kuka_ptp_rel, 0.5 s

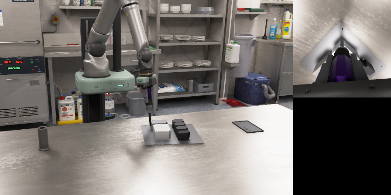R joints -26 28 2 130 -2 15 -6, 403 196 153, 12 7 -99, -58 81 -1, 31. Torso joints 582. Base. Camera 1755 -285 595, -90 31 -29, 32 95 2

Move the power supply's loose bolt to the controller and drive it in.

PTP_REL {A1 7.33, A2 0.18, A3 8.20, A4 0.37, A5 -13.83, A6 0.50, A7 -22.83}
GRIP(20.8)
